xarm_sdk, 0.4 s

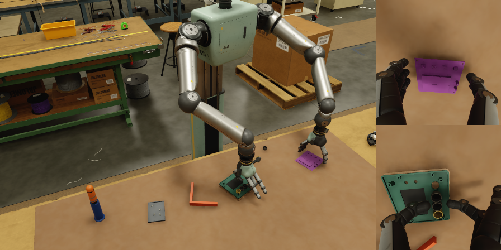R 529 -236 37, 4 1 -100, 99 13 4, 29, tips 0 -24 128, 23 102 129, 0 23 130, -23 103 129. L 576 203 37, -1 0 -100, 100 8 -2, 119, tips 0 69 145, 23 -68 147, 0 -68 147, -23 -68 147. Base. Camera 1294 -1003 1190, -69 42 -59, 55 84 -5
right.set_servo_cartesian([529.3, -235.6, 37.4, 177.6, -0.1, 97.5])
right.set_gripper_position(196)
right.move_thumb(0.0, -24.1, 128.4)
right.move_index(23.0, 102.3, 129.3)
right.move_middle(0.0, 22.7, 130.3)
right.move_ring(-23.0, 102.8, 129.1)
left.set_servo_cartesian([576.4, 203.0, 36.9, -179.1, 0.0, 94.7])
left.set_gripper_position(803)
left.move_thumb(0.0, 69.1, 145.1)
left.move_index(23.0, -67.7, 146.6)
left.move_middle(0.0, -67.8, 146.7)
left.move_ring(-23.0, -67.8, 146.7)
base.move(0.0, 0.0, 0.0)

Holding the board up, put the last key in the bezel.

right.move_thumb(0.0, -24.3, 128.5)
right.move_index(23.0, 102.1, 129.5)
right.move_middle(0.0, 23.0, 130.4)
right.move_ring(-23.0, 102.6, 128.6)
left.set_servo_cartesian([576.1, 202.5, 18.5, -179.2, 0.1, 94.7])
left.set_gripper_position(808)
left.move_thumb(0.0, 69.4, 145.0)
left.move_index(23.0, -68.4, 146.5)
left.move_middle(0.0, -68.4, 146.5)
left.move_ring(-23.0, -68.4, 146.6)
